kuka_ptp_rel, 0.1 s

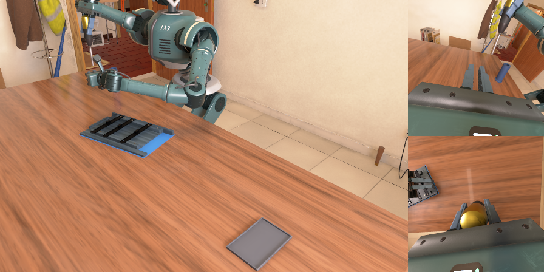R joints 117 51 -73 120 -74 105 -114, 377 -185 306, 34 4 -94, 11 -99 0, 37. L joints 59 40 -60 95 -40 51 -71, 466 2 176, -9 -99 -12, -100 9 0, 12. Torso joints 262. Base. Camera 1060 1274 647, -61 -62 -50, -72 69 2

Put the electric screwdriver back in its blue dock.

R: PTP_REL {A1 0.04, A2 0.05, A3 0.04, A4 0.08, A5 0.05, A6 0.01, A7 0.04}
R: GRIP(0.0)
L: PTP_REL {A1 0.02, A2 0.04, A3 -0.01, A4 0.11, A5 -0.03, A6 -0.07, A7 0.05}
SET_base({forward -0.6, left -11.1, turn_left 0.07})
